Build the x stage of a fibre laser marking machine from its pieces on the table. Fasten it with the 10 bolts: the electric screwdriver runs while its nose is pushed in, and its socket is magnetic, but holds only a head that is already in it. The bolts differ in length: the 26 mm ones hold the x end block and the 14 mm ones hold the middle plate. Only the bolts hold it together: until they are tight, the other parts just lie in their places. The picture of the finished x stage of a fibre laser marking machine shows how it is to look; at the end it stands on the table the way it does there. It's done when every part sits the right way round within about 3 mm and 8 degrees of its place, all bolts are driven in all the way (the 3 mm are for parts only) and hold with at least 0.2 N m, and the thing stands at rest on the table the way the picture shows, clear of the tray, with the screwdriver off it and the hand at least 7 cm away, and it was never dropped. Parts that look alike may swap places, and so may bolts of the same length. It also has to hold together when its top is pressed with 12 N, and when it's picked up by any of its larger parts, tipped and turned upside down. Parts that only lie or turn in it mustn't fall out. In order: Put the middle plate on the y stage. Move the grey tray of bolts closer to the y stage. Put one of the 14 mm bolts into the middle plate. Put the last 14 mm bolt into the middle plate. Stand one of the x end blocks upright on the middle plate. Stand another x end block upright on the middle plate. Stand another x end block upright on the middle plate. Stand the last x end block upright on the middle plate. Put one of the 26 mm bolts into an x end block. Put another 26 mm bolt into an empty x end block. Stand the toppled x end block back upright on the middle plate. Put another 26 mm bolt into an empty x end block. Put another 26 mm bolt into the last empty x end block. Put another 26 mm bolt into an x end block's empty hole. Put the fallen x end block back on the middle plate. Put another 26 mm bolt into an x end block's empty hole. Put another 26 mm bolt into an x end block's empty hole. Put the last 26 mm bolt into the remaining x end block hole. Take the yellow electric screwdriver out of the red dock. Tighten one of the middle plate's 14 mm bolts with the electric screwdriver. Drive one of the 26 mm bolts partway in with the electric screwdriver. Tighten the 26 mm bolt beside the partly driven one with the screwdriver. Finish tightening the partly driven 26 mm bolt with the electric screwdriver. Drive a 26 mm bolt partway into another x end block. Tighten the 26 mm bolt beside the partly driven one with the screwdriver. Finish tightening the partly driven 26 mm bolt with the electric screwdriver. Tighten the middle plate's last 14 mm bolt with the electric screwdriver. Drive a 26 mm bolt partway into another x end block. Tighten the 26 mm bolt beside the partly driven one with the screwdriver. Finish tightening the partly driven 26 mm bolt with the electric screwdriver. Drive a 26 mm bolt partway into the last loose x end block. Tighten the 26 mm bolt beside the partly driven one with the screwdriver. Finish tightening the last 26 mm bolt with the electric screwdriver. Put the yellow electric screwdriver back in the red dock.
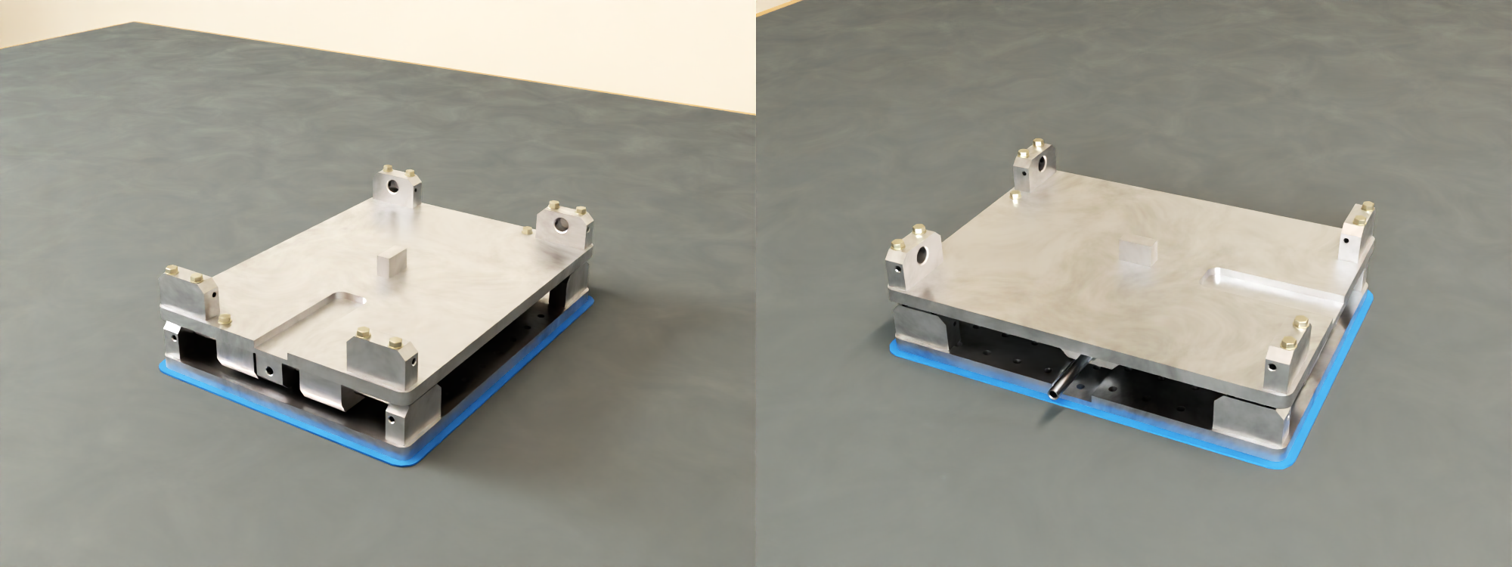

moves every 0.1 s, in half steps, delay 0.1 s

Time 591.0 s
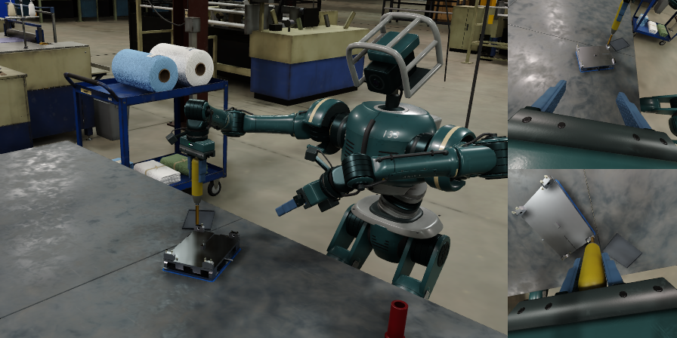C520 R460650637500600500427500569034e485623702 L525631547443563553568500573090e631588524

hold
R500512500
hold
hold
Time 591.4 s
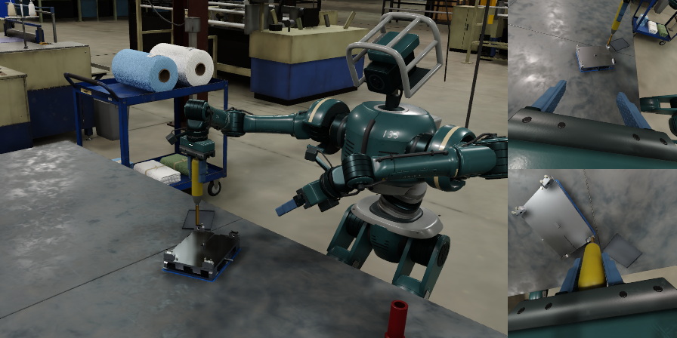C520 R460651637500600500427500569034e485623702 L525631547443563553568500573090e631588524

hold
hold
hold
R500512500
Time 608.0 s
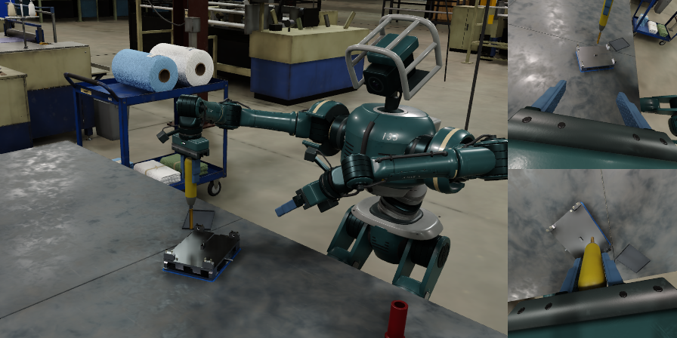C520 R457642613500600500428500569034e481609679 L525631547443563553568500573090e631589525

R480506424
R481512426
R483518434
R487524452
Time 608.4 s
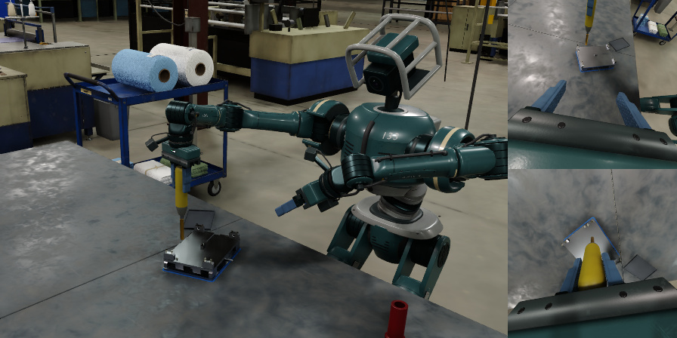C520 R452643596500600500428500569034e482607661 L525631547443563553568500573090e631589525

R493522471
R497516488
R500508496
R500504500
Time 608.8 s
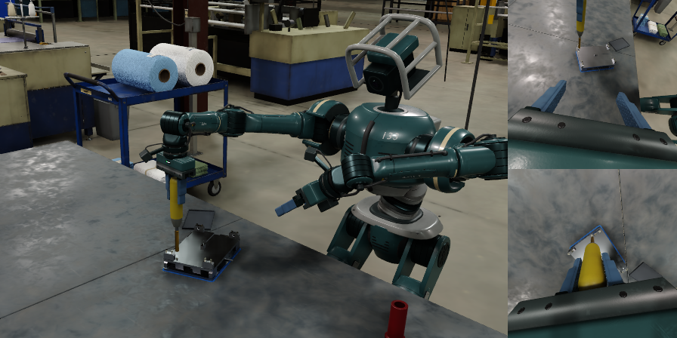C520 R450648589500600500428500569034e484608653 L525631547443563553568500573090e631589525

hold
hold
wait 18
R500500500
R500506498
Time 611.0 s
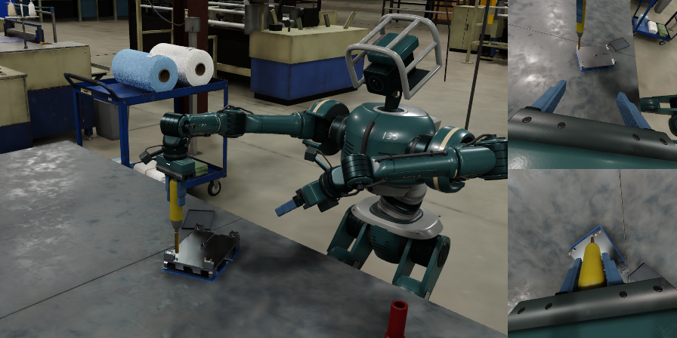C520 R450649589500600500428500569034e484609653 L525631547443563553568500573090e631589525

R500512498
R500514498
R500510498
R500506500
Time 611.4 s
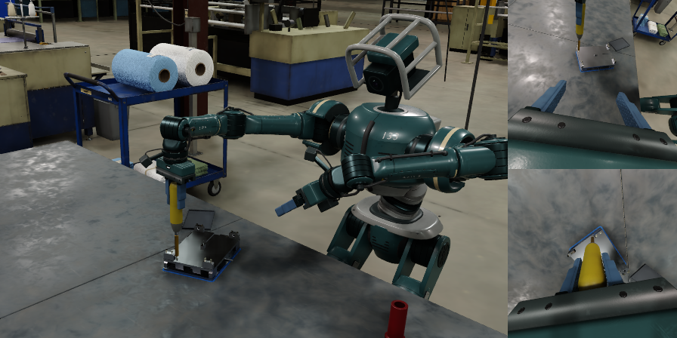C520 R450651588500600500428500569034e484610653 L525631547443563553568500573090e631589525

R500502500
hold
hold
R502500500
hold
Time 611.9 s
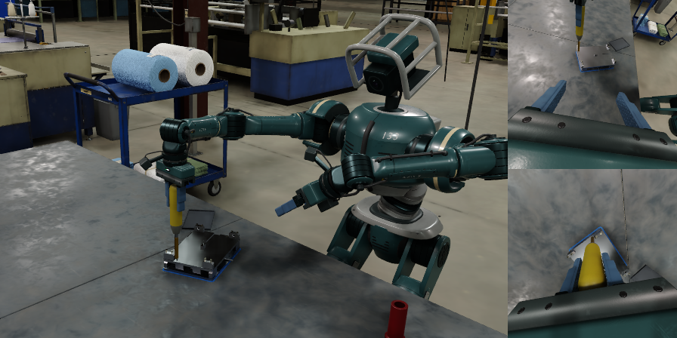C520 R450653588500600500428500569034e484611653 L525631547443563553568500573090e631589525

hold
hold
R500498500
hold
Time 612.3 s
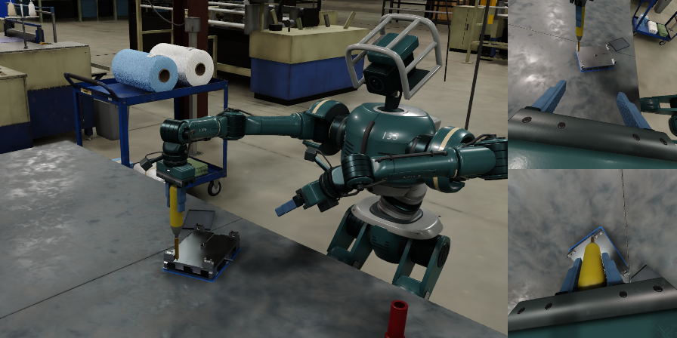C520 R450653588500600500428500569034e484611653 L525631547443563553568500573090e631589525

hold
hold
hold
hold
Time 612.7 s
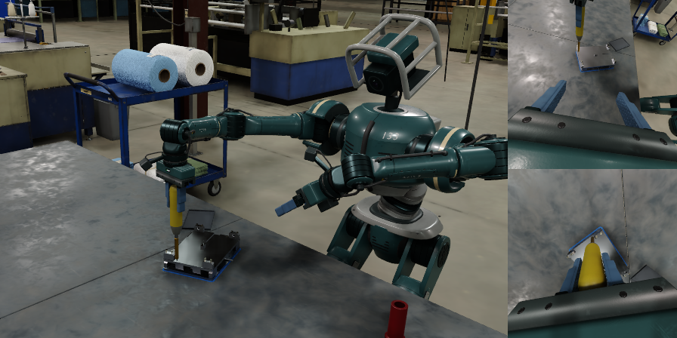C520 R450653588500600500428500569034e484611653 L525631547443563553568500573090e631589525

hold
hold
hold
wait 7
R500502502
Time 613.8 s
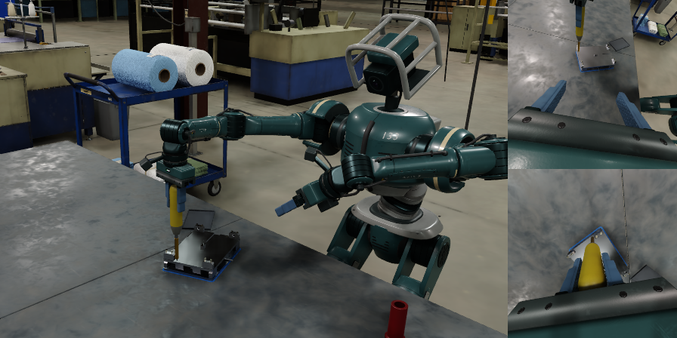C520 R450653588500600500428500569034e484611653 L525631547443563553568500573090e631589525

R500508502
R500512502
R500514500
hold
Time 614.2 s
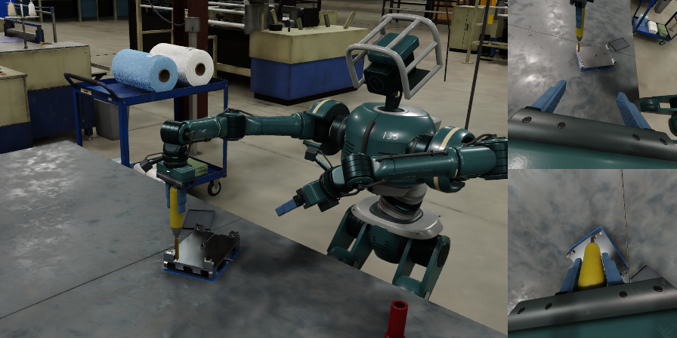C520 R450654589500600500428499569034e484611653 L525631547443563553568500573090e631589525

R498510502
R498512502
hold
hold
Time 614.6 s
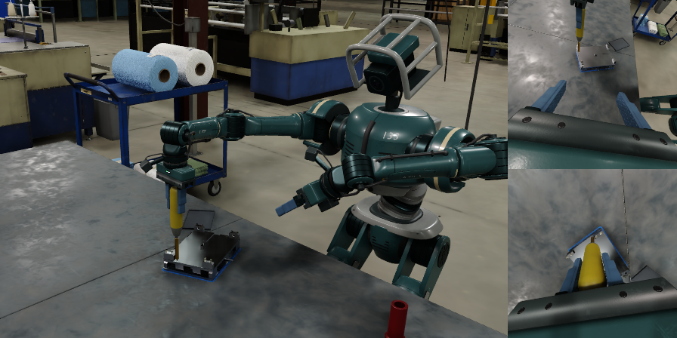C520 R450654589500600500427500569034e484612654 L525631547443563553568500573090e631589525

R500512500
hold
R498512500
R498514500
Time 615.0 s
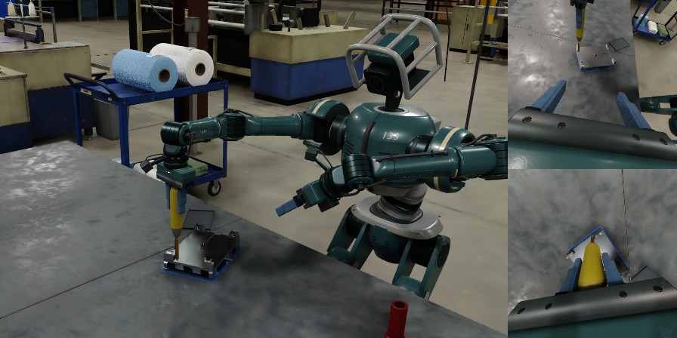C520 R450655589500600500428500569034e484612654 L525631547443563553568500573090e631589525

hold
hold
hold
hold
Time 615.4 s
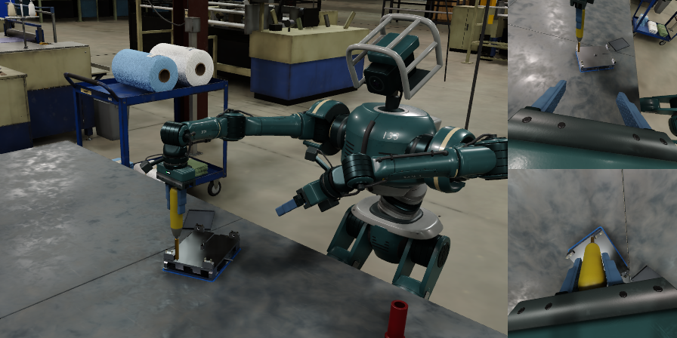C520 R450655589500600500427500569034e484612654 L525631547443563553568500573090e631589525

hold
hold
hold
hold
